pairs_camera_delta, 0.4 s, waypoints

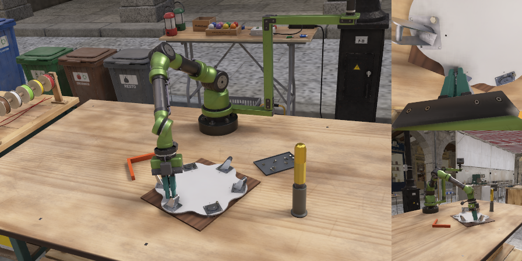R -79 199 1270, 10 97 24, 99 -9 -6, 8. Camera 783, -10 -89 -45

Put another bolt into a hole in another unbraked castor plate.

position x=-1 y=+1 z=+2 grip=-3
